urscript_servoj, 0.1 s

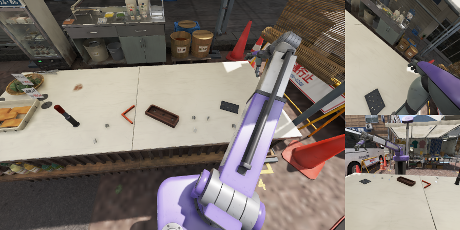R joints 36 107 179 21 -76 -35, 674 -356 1174, 0 1 -100, 100 0 0, 93, tips 15 -34 107, 21 127 102, 4 129 106, -13 128 103, -31 121 81. Torso joints 683. Base. Head -5 54. Camera 29 163 1653, 58 -5 -81, -9 -100 0
servoj([0.6263, 1.8658, 0.179, 0.3669, -1.3333, -0.6082])
rq_move(0)
set_thumb([0.015, -0.034, 0.107])
set_index([0.021, 0.127, 0.102])
set_middle([0.004, 0.129, 0.106])
set_ring([-0.013, 0.128, 0.103])
set_little([-0.031, 0.121, 0.081])
set_torso([0.683])
set_base([0.000, 0.000, 0.0000])
set_head([-0.0877, 0.9425])

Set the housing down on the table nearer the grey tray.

servoj([0.5621, 1.8691, 0.150, 0.3184, -1.3062, -0.5199])
set_thumb([0.015, -0.029, 0.110])
set_index([0.021, 0.123, 0.105])
set_middle([0.004, 0.124, 0.110])
set_ring([-0.013, 0.124, 0.107])
set_little([-0.030, 0.119, 0.083])
set_base([0.000, 0.000, -0.0001])
